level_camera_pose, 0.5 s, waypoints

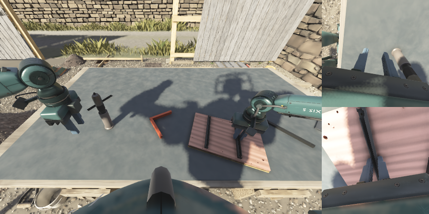R 352 470 309, 2 100 -1, -94 2 35, 13. L -303 349 274, 0 100 0, -9 0 100, 34. Base. Head 0 43. Camera 501, 0 68 73, 100 0 0
R588617327502600499406502535013 L424587318500600500491500600034 B500500500 E500500

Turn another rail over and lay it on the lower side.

R588618327502600499406502535034 L421587314500600500486500599034 E499500
